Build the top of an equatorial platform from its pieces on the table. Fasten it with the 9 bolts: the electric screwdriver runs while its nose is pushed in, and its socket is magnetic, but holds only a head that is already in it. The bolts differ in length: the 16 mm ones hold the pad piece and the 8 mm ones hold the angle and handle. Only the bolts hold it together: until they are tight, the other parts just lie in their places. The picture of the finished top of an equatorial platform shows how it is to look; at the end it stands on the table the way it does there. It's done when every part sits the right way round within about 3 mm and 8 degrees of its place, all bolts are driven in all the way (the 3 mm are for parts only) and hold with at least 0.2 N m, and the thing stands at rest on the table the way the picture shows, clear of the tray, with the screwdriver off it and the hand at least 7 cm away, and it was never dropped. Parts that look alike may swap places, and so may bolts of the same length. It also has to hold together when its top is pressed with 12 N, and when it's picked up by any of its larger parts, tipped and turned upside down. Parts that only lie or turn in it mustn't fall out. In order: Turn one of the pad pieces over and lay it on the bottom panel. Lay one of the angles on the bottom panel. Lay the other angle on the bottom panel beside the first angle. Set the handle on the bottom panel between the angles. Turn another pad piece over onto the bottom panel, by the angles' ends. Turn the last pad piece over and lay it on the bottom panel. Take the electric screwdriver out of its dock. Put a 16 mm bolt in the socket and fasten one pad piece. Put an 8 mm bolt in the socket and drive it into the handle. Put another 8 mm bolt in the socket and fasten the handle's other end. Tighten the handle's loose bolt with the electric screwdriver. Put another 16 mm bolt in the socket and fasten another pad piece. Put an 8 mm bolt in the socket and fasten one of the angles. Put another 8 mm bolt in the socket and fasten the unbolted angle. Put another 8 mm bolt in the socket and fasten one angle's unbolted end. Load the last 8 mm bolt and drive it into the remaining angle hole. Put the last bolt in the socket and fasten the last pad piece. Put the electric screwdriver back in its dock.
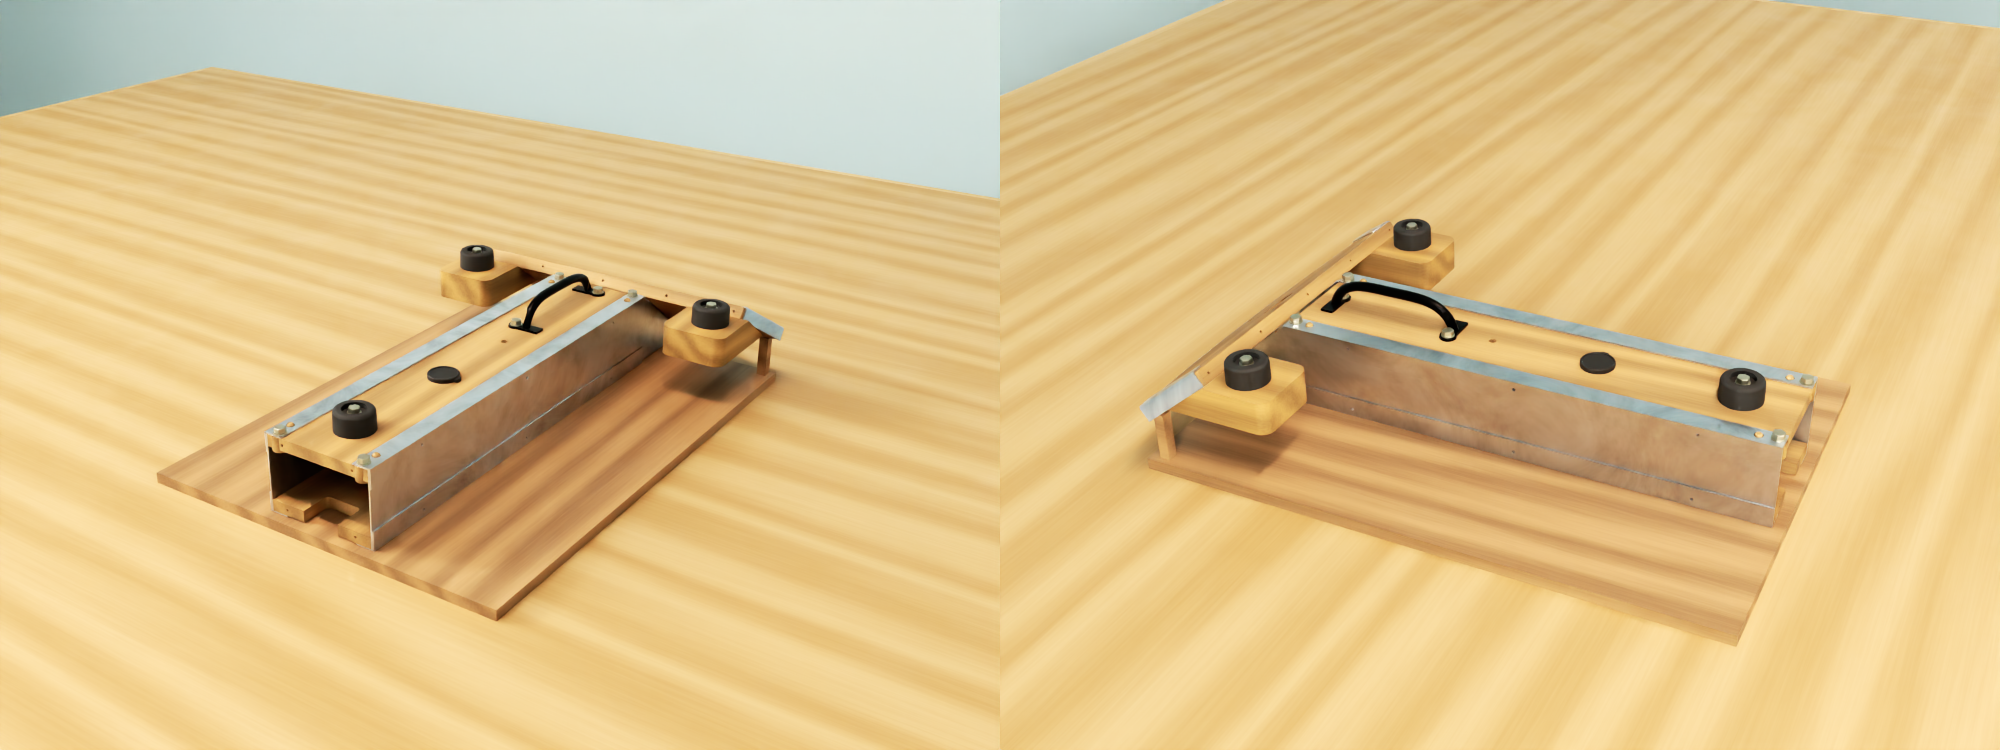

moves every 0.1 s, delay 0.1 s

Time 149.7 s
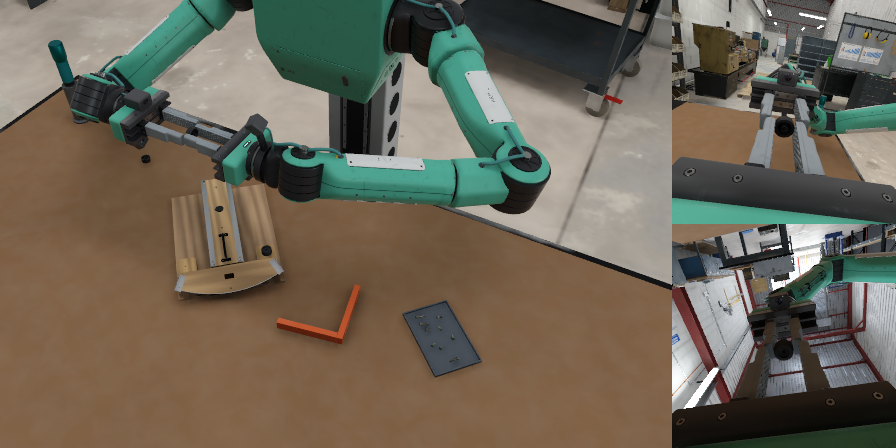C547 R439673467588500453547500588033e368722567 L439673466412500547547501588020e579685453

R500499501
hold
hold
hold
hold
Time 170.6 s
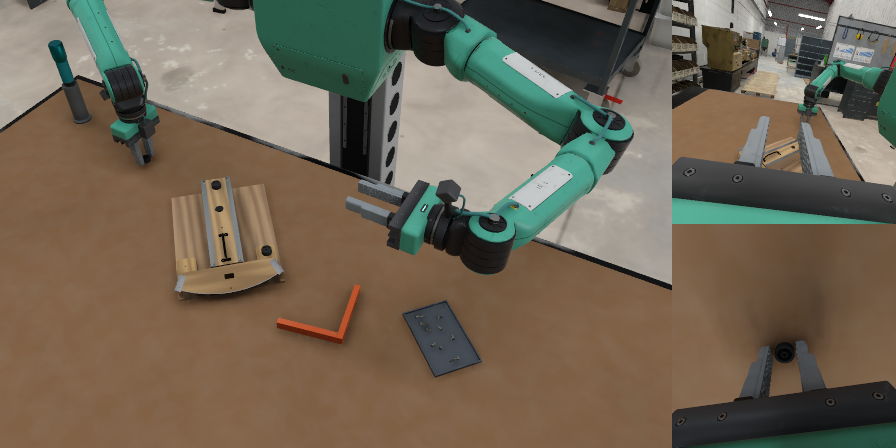C547 R383757547500600500548500588027e346670626 L508673429412500547547501588032e619681473

hold
R501499501499500500495
hold
hold
hold
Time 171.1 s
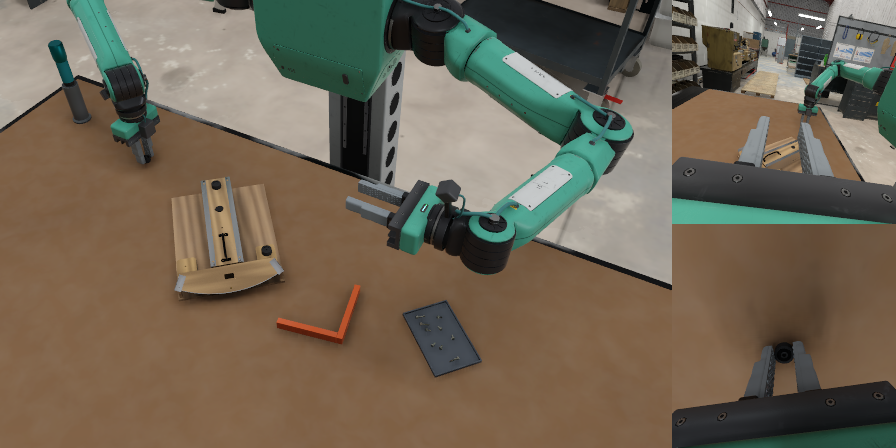C547 R384757547500600500548500588021e346670626 L508673429412500547547501588032e619681473

R500499501500500500495
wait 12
R500498501 L499499502
R500493501 L494499504
R501485499500500499500 L487499507
R502475496498500495500 L478499511
R503466492495500490500 L469499515
R506458486492500484500 L460499520
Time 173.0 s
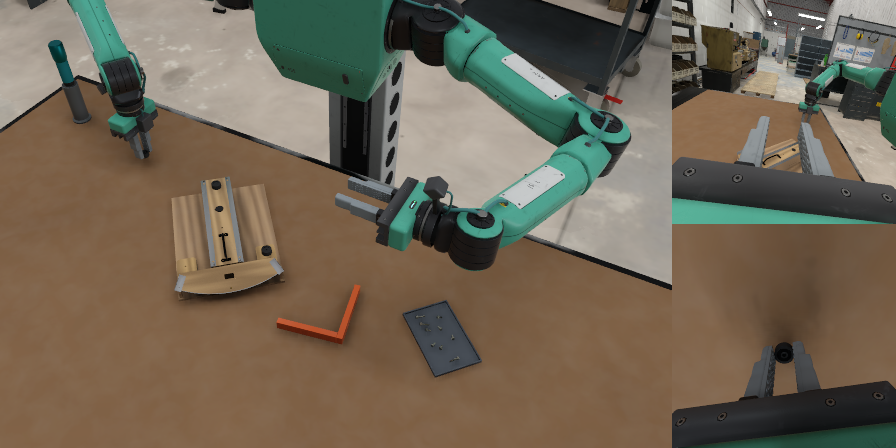C547 R384751546503600499548500588021e346669629 L503673431412500547547501588032e617682472

R510455480489500479500 L456499523
R514455475486500475500 L455500523
R516455471485500473500 L455500524e478503486
R517456468485500473500 L456500525
R518457467486500473500e498496491 L458499525
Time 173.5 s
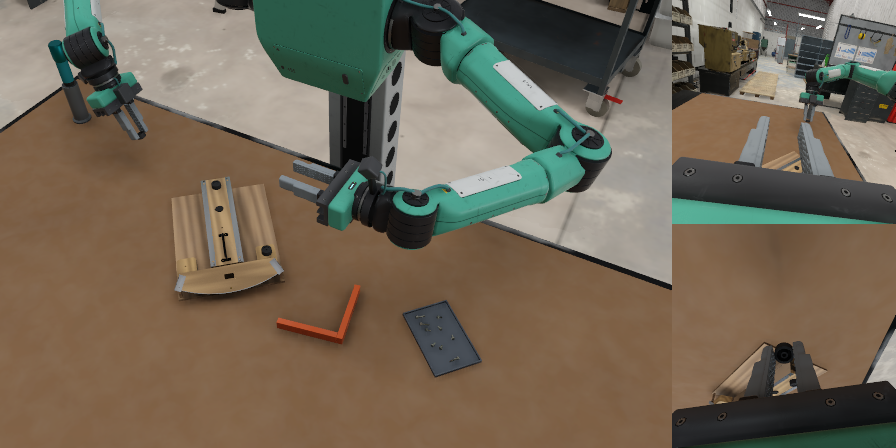C547 R390727535540589479547500588021e348668637 L479673443412500547547501588032e607685465

R519459466487500475500 L458499524
R520460464487500477500 L459499524
R521463464488500478500 L461500524
R522464463489500479500 L463499523e472499488
R523466463490500481500e494499468 L469499521
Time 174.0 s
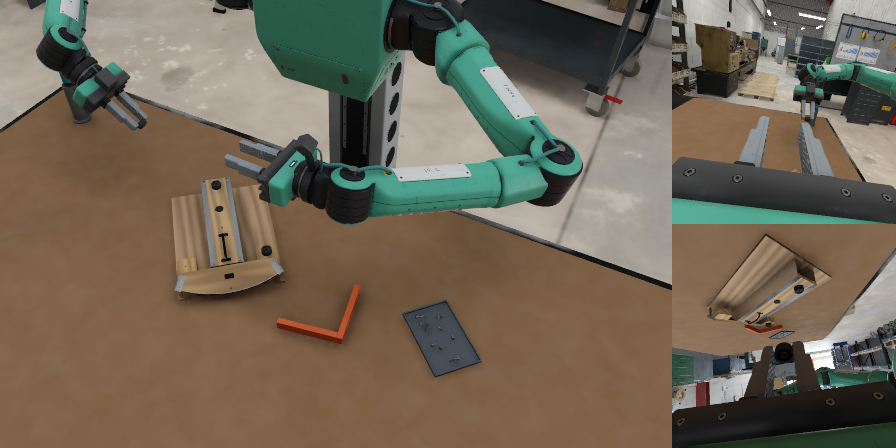C547 R399706516573556461547500588021e346667629 L456673456412500548548501588032e593687458

R523468463490500483500 L477499518
R525470462491501485500 L485499513
R526472461492501486500e497506460 L491499508
R526473461493500487500 L497498503
R526475461494500488500 L500499502
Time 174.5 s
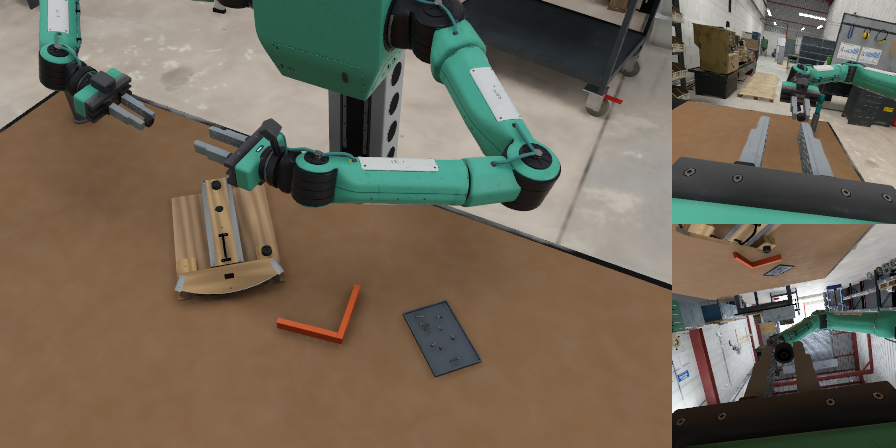C547 R411689495586524454547500588021e344668611 L444673464412500547547501588032e584685455

R528478461495500490500e503509455
R530479462495501492500
R532482465496501493500
R532484470497500495500e508505459
R529487478498500497500
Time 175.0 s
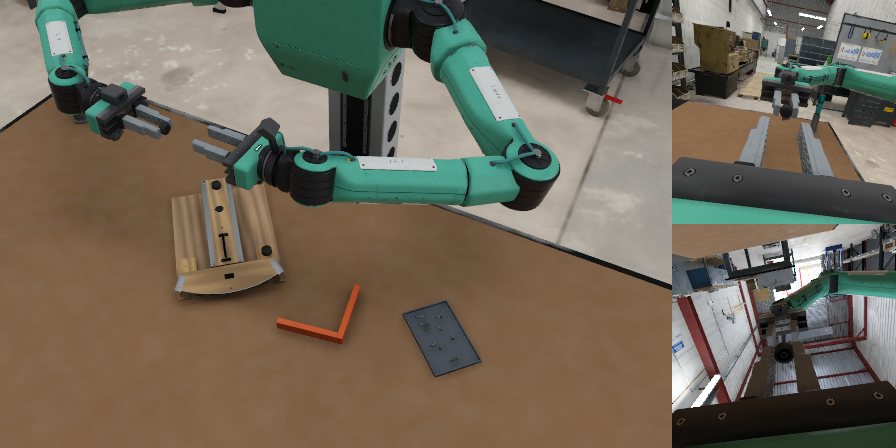C547 R426677474588504453547500588021e346672588 L444673464412500547547501588032e583685455

R525491486499501498500
R519494494
R514498499499500499500
hold
hold
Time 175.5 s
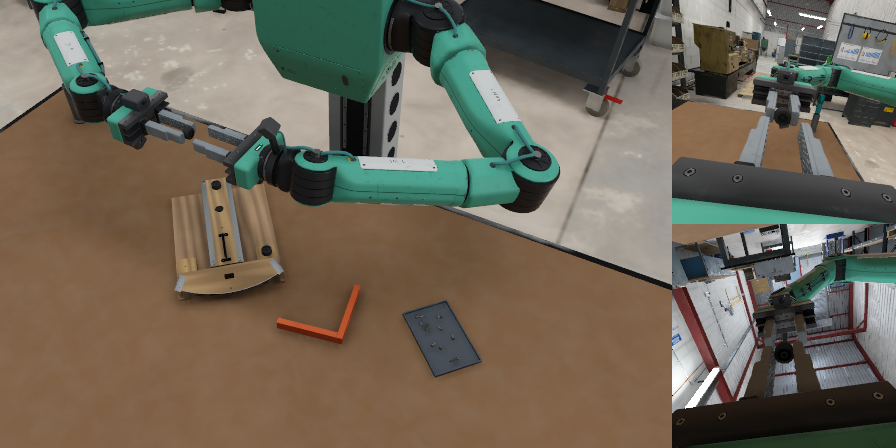C547 R439673467588500453547500588021e349674576 L444673464412500547547501588032e583686454

hold
R501500502
hold
hold
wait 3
L499499502
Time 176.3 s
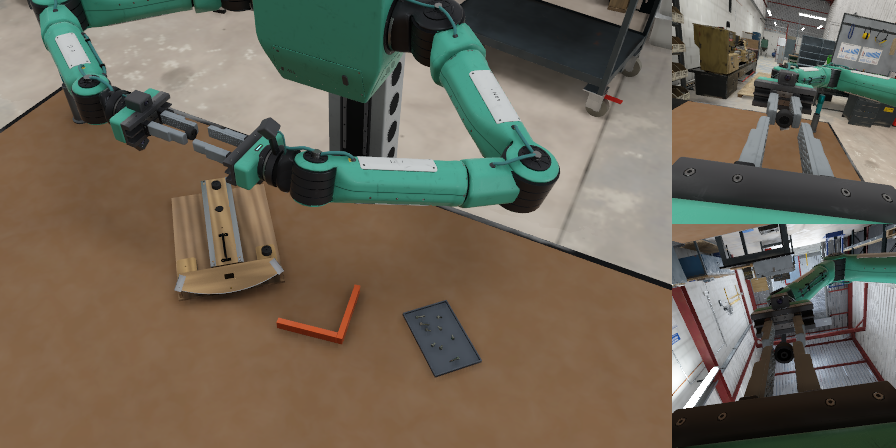C547 R439673467588500453547500588021e349674576 L444673464412500547547501588032e583686454

L497499503
L496499504
L496499504
L496499504
L495499503
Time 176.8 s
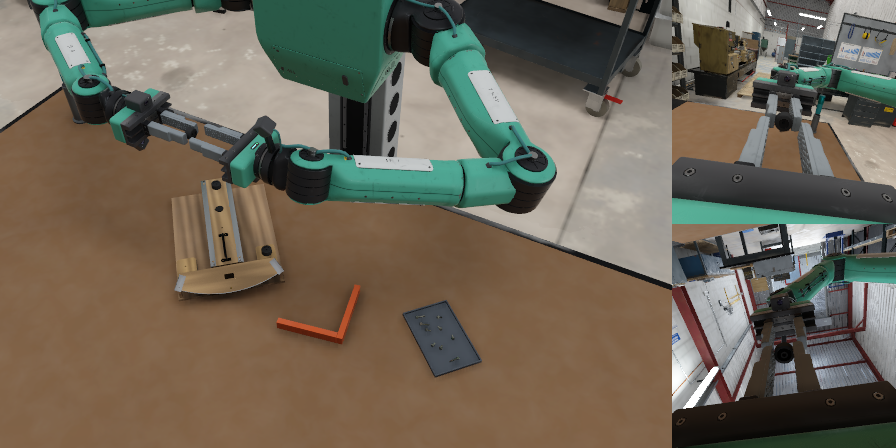C547 R439673467588500453547500588021e349674576 L442673465412500547547501588032e582686454

L495499503
L495499504
L496499504
L497499503
L498499502
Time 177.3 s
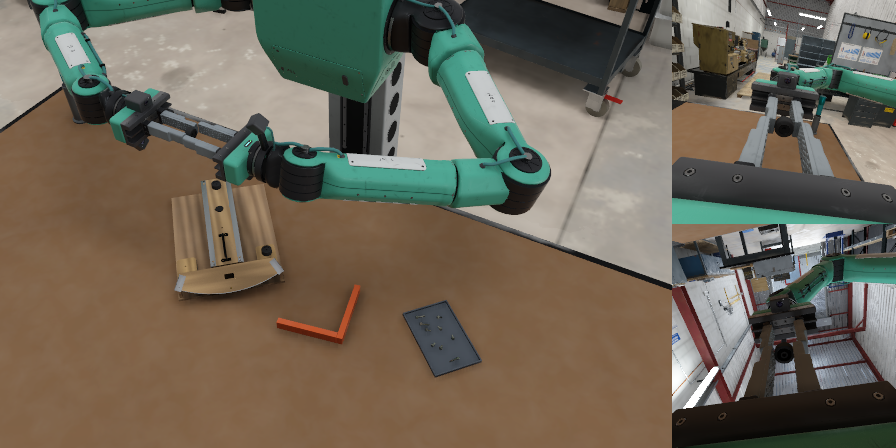C547 R439673467588500453547500588021e349674576 L439673466412500547547501588032e579686453

L499499502
L499499502
L499499503
L499499503
L501499501
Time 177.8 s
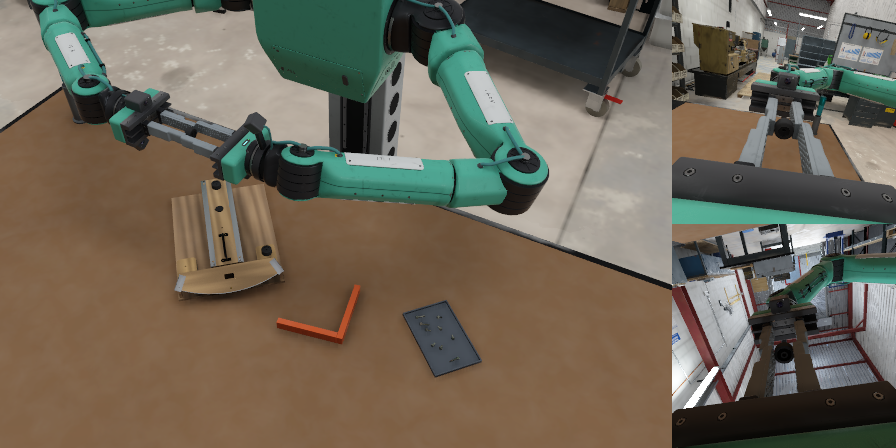C547 R438673467588500453547500588021e349674577 L438673467412500547547501588032e578686453

hold
hold
hold
R500499501
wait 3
L501499501500500500495
hold
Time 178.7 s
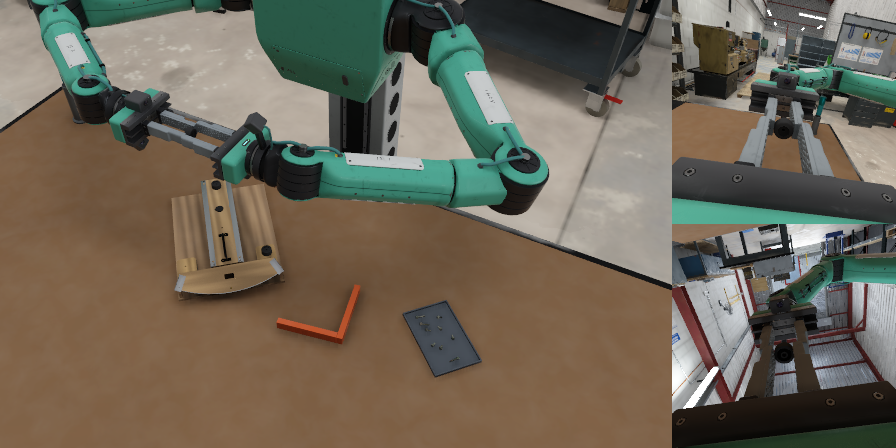C547 R439673467588500453547500588021e349674576 L439673467412500547547501588032e579686453

L501499501500500500495
hold
L500499501500500500495
hold
hold
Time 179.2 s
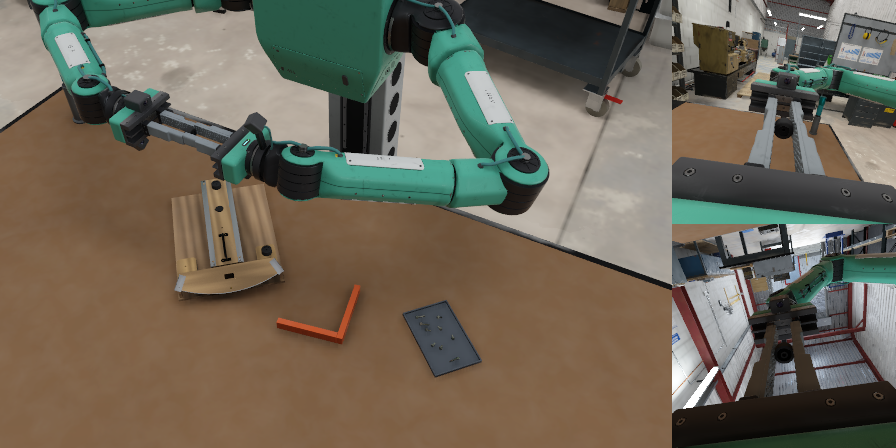C547 R438673467588500453547500588021e349674576 L439673467412500547547501588021e579686453

hold
L501499501500500500495
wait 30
R501499501500500500514
R501499501500500500512
hold
hold
hold
R497499503
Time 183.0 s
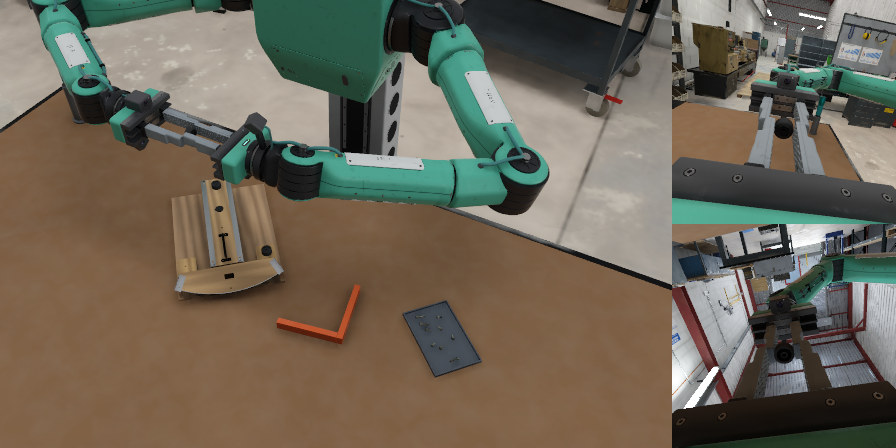C547 R439673467588500453547500588035e349674576 L439673467412500547547500588021e579686453

R491499507
R482499503
R472499494
R462499488500500501500 L502500499
R454499489500500503523 L506501496
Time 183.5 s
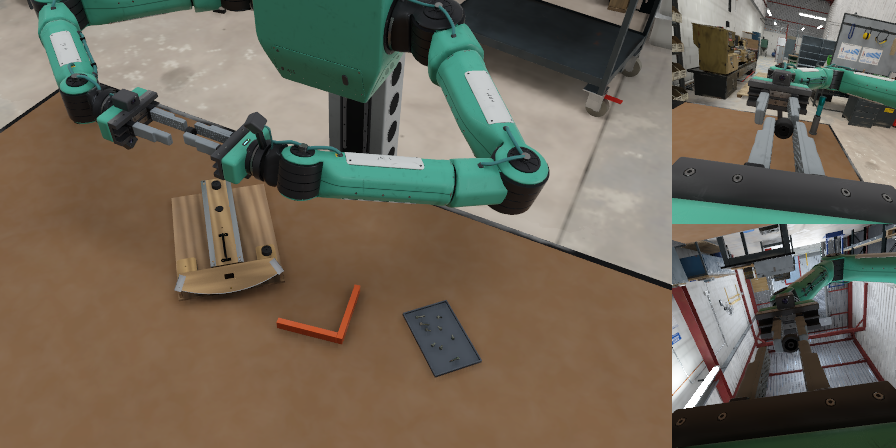C547 R429673466588500453547500588033e348674579 L439672467412500547547500588021e579686453

R449498496500500507500e498488506 L503508494497500499500
R448498506500500510500 L495517493494500496500
R448499514499500513500 L487527493488501492500
R449502520499499515500e496483518 L483534491482501488500
R452502524500498516500 L483538491477503485500
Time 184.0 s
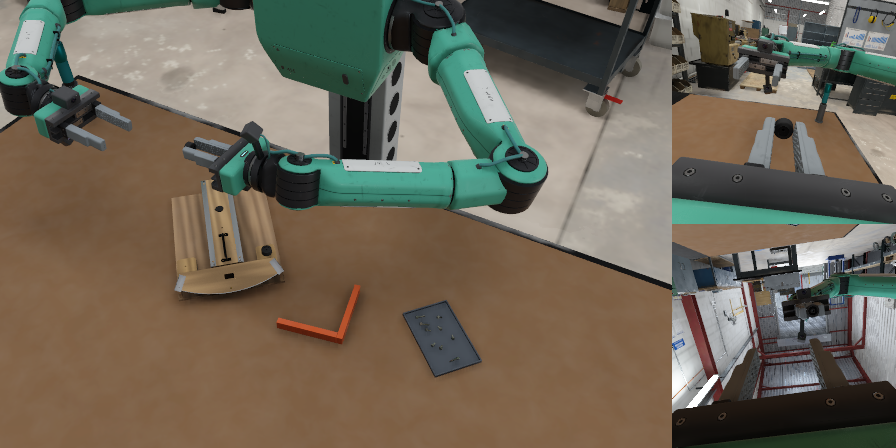C547 R404673467588512453546507588056e347669585 L437680463412509547548506588021e577684452

R454503526500498517500 L484541491473504482500
R455504529500498517500 L485544492472506480500
R455501532501497516500 L487542493472508479500
R458502535501497516500e500489519 L490541493473510478500
R461502536501497516500 L491541492473511478500e450468504
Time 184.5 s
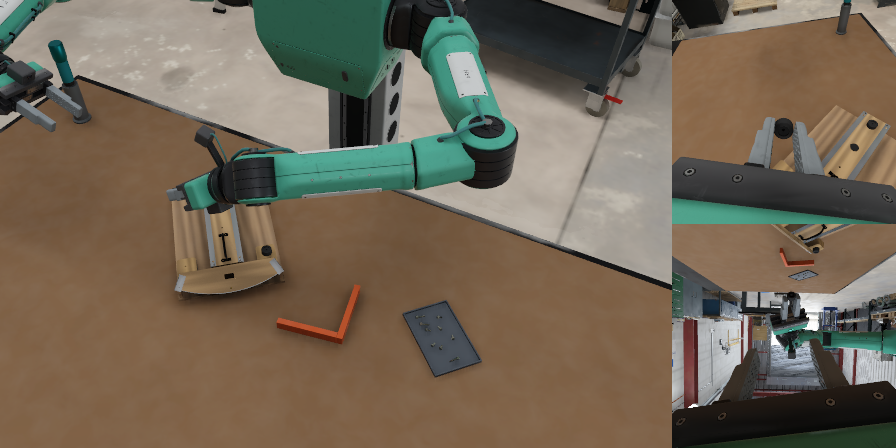C547 R378675481582537456539520590056e345662598 L428703458428557539562527574021e560665449

R463501538501496516500 L494541492475512478500
R465501540501495516500 L496539493476514477500
R466504543501495516500 L499541494478514476500
R466503544501495516500 L500538495481515477500
R468502544502494516500 L502532497484513480500e450495517
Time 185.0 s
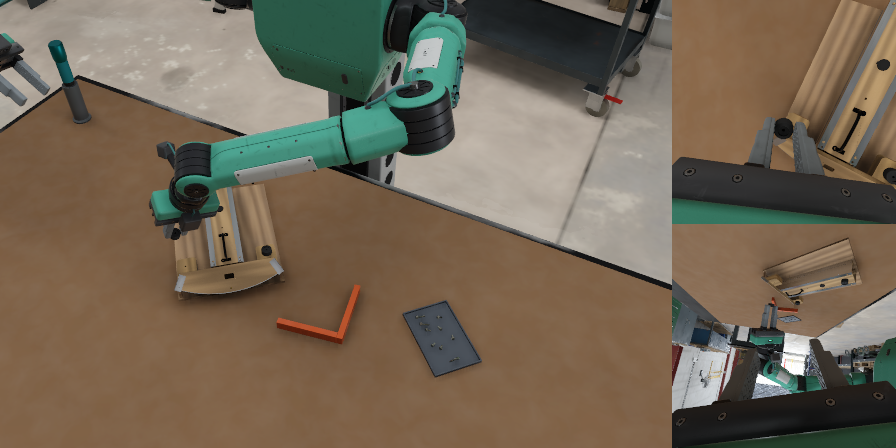C547 R357677502570560462525528592056e345658611 L424725454468593517587522543021e533652453

R471502544502494516500e503497520 L504527499488511483500
R473503545502494516500 L505520500491509487500
R474503547503494515500 L504513500495506491500
R475506548503493515500 L502507500497503495500
R476506549503493515500
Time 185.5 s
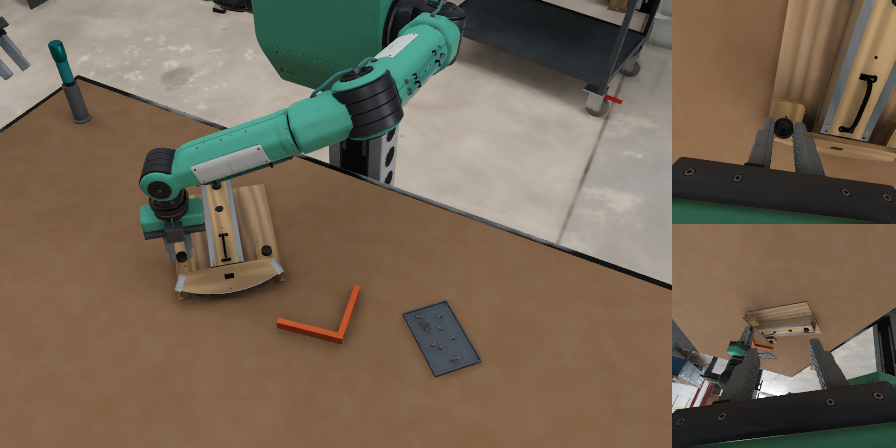C547 R340680526554579471507530595056e346659625 L425739452497600501597502523021e514651460

R478507550504493515500
R480508551504493515500 L502499501500500500500
R484509551504492514500e508509528
R488509551505492514500
R493510551505492514500
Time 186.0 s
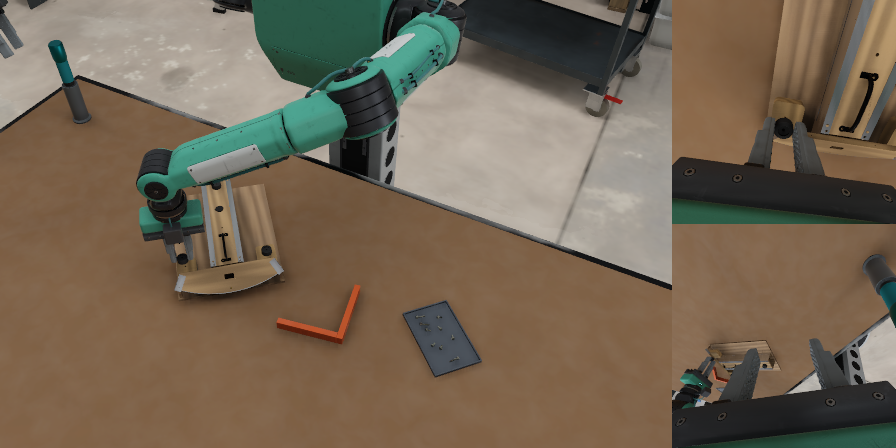C547 R328684553534592482487524596056e350665641 L425739452500600499598501522021e513651460

R497511552505492514500
R502512551506492514500
R506513549506493513500
R509513541505494511500 L501499500
R511512532505495508500
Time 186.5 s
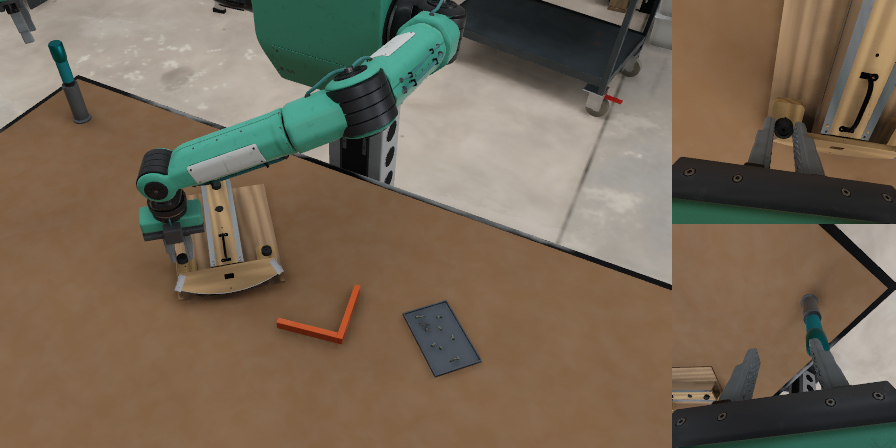C547 R326691580511599494469509595056e358675660 L425739453500600499598501522021e513651460

R511510522504496506500
R509506514503497504500
R506502508
R504500503500499501500
R502499501
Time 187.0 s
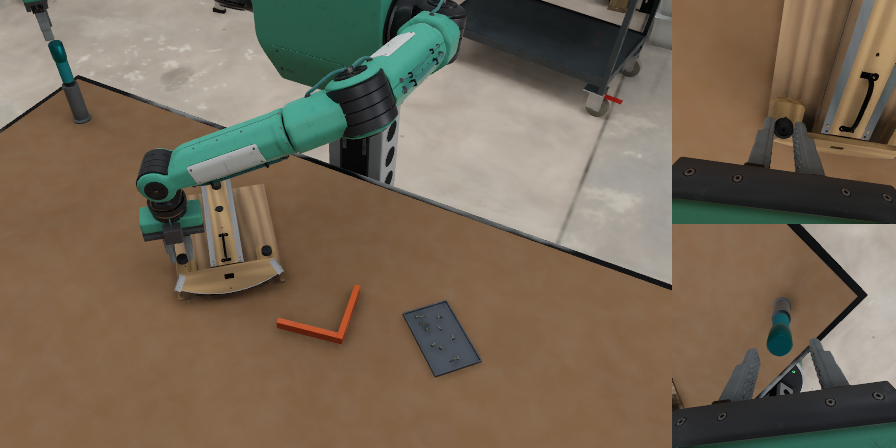C547 R330696591501600500463500593056e365680668 L425740452500600499598501522021e513651460

R501498500500500500500
hold
hold
R502499501
hold
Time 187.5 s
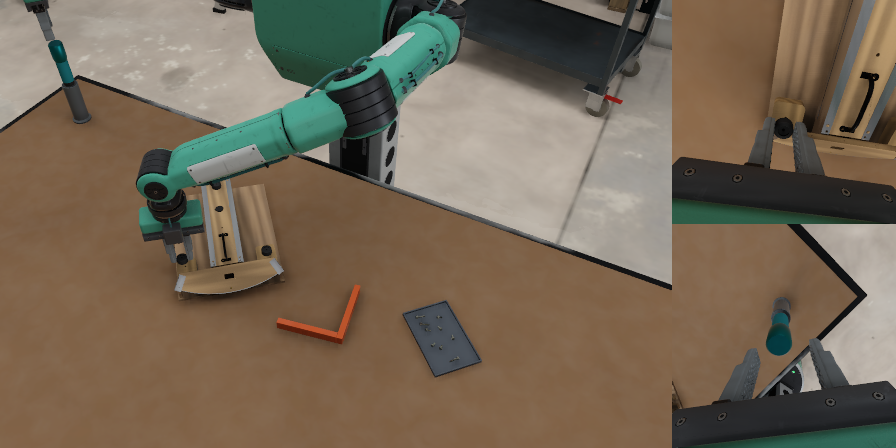C547 R330696591500600500462500593056e365680668 L425740452500600499598501522021e513651460

hold
hold
R501499500 L501500501
L502502501
L502504502
L502505501
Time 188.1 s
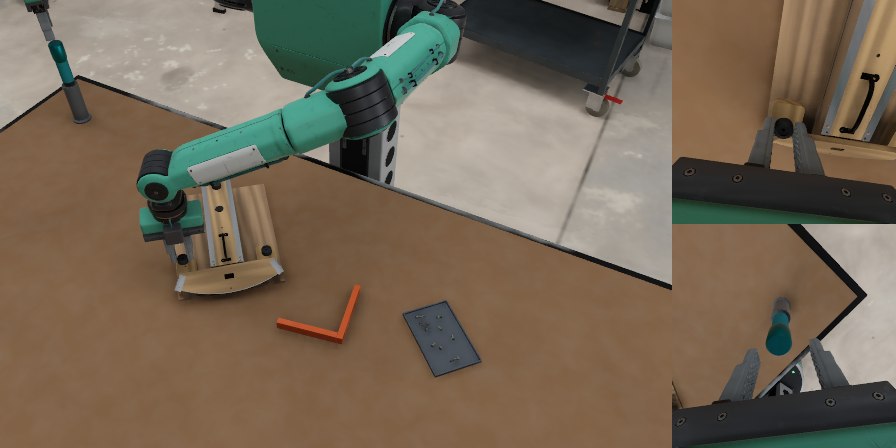C547 R331696591500600500462500593056e365680668 L425740453500600499598501522021e513651460

L501505501
L501504501
L502504500
L502503500
L502502500
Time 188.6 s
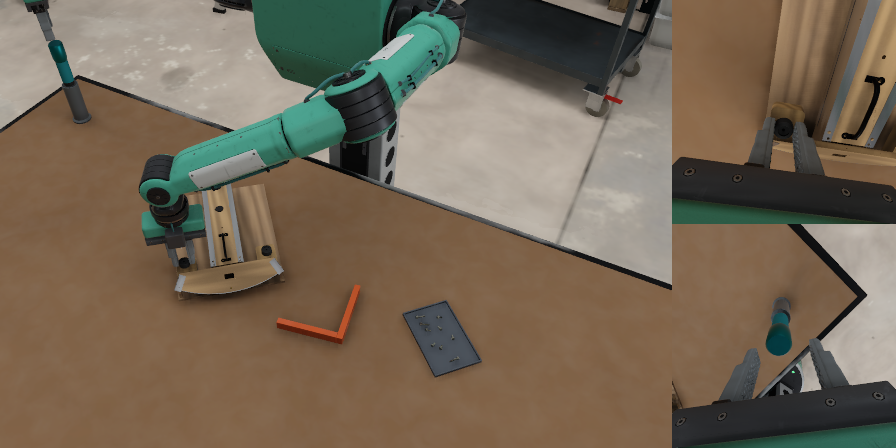C547 R331696591500600500462500593056e365680668 L426743453500600499598501522021e512653460

L502501501
L502501501
L501501500
L501502500
L501502501
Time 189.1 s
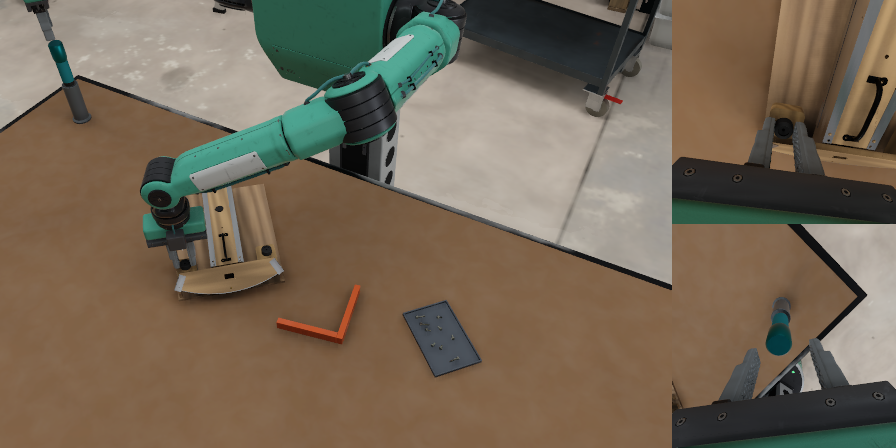C547 R331696591500600500462500593056e365680668 L426745453500600499598501522021e512654460

L501499501
hold
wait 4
L501499500500500500515
L501499500500500500510
hold
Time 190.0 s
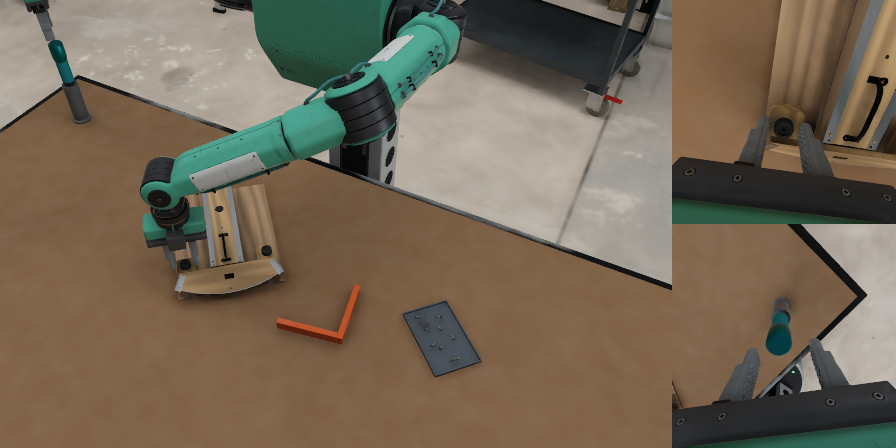C547 R331696591500600500462500593056e365680668 L426745453500600499598500522036e512654460

hold
L502498501
L502495501
L501492500
L501491500
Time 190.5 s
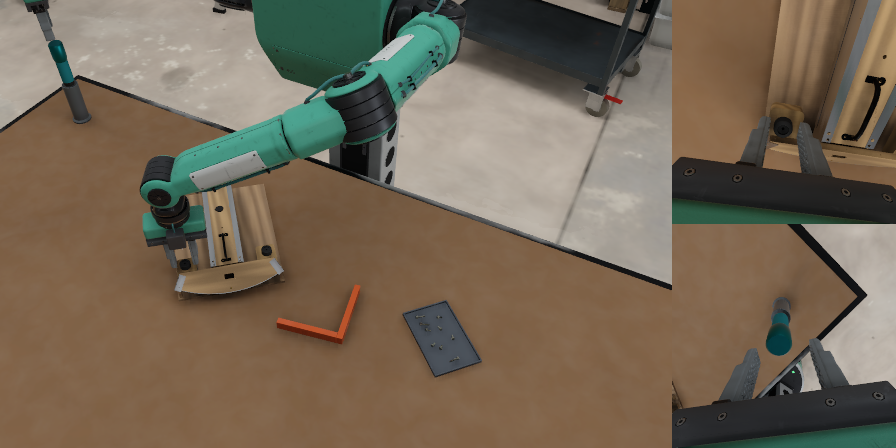C547 R331696591500600500462500593056e365680668 L426743453500600499598500522031e513653460

L501492500
L501494501
hold
hold
L501500500
hold
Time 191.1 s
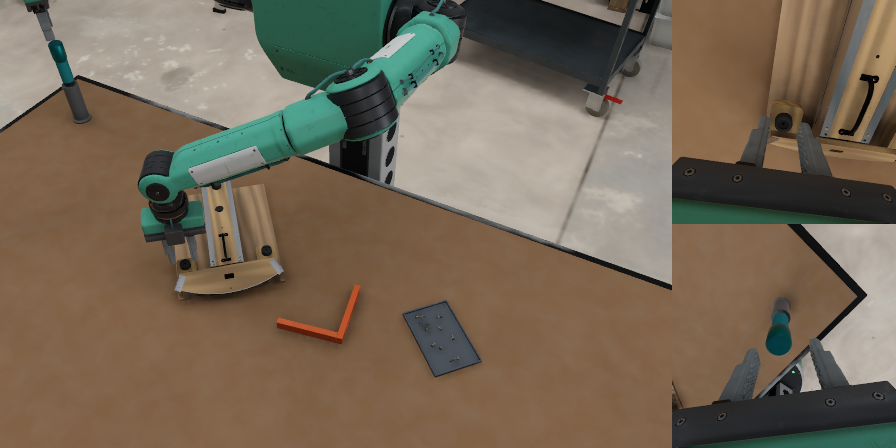C547 R331696591500600500462500593056e365680668 L426741453500600499598500522031e513652460

hold
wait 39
R502502500
R504509498e502496503
R505514498
R505514498e503492505
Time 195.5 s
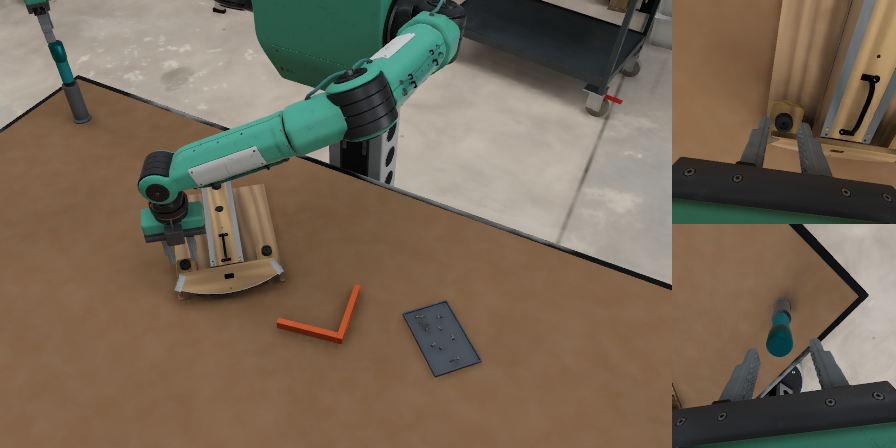C547 R331698591500600500462500593056e365680669 L426741453500600500598500522031e513652460

R504514498
R503514498
R501513499
R501514500
R502516500
